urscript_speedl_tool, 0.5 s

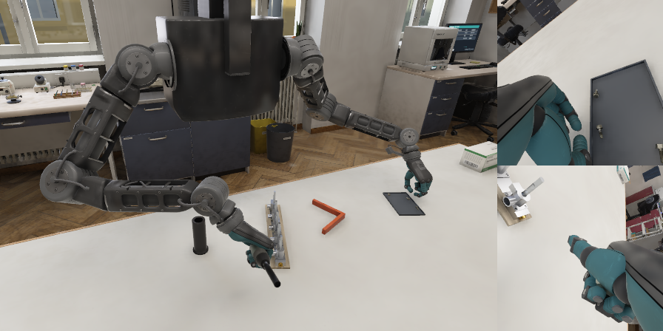R 25 574 539, 2 90 -43, 98 7 18, 0, tips 64 96 80, 22 33 65, 5 30 59, -11 31 63. L 650 666 1045, 0 100 0, -41 0 91, 1, tips 17 -35 106, 18 -59 108, 6 -43 74, -10 -40 66. Base. Camera 685, 1 46 89, 100 -1 0

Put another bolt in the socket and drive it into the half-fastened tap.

speedl(in_tool([-0.045, -0.127, 0.059, 0.46, -0.64, -0.52]), a=5) # right
rq_move(255) # right
set_thumb([0.000, 0.000, 0.000]) # right
set_index([0.000, 0.000, 0.000]) # right
set_middle([0.000, 0.000, 0.000]) # right
set_ring([0.000, 0.000, 0.000]) # right
speedl(in_tool([0.000, 0.000, 0.000, 0.00, 0.00, 0.00]), a=5) # left
rq_move(253) # left
set_thumb([0.000, 0.000, 0.000]) # left
set_index([0.000, 0.000, 0.000]) # left
set_middle([0.000, 0.000, 0.000]) # left
set_ring([0.000, 0.000, 0.000]) # left
set_base([0.000, 0.000, 0.000])
